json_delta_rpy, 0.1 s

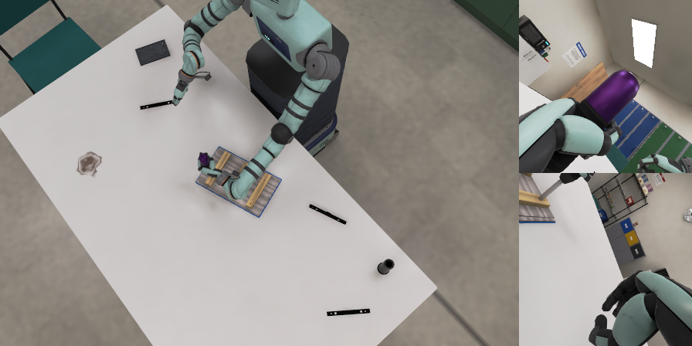R 524 -136 157, 23 -20 -95, 91 38 14, 2, tips 15 29 91, 15 50 91, 5 36 62. L 594 127 186, -43 -88 20, -90 40 -18, 0, tips 31 -51 88, 16 -29 65, 5 -26 63. Base. Camera 833 875 1909, -19 -29 -94, -76 65 -5

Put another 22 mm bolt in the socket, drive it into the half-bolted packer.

{"right": {"position": {"x": 3.8, "y": -21.2, "z": -1.8}, "rotation": {"roll": 0.8, "pitch": 0.1, "yaw": -2.4}, "grip": 0.00}}
